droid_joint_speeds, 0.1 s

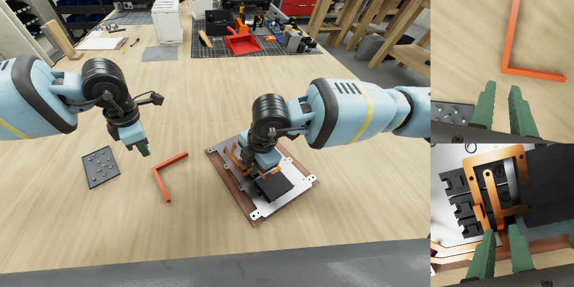R joints 120 36 -101 116 -95 81 145, 438 -132 65, 0 0 -100, -91 -43 0, 18. L joints 120 41 -90 108 -91 89 2, 491 180 121, 0 0 -100, -91 -42 0, 18. Torso joints 363. Base. Head -4 52. Camera 204 -5 497, 61 -4 -79, -7 -100 0

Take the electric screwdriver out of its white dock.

[0.20, 0.03, 0.19, 0.04, 0.29, 0.21, -0.03, 0.84, 0.00, 0.00, 0.00, 0.00, 0.00, 0.00, 0.00, 0.84, 0.000, 0.000, 0.000, 0.00, 0.00, 0.00]
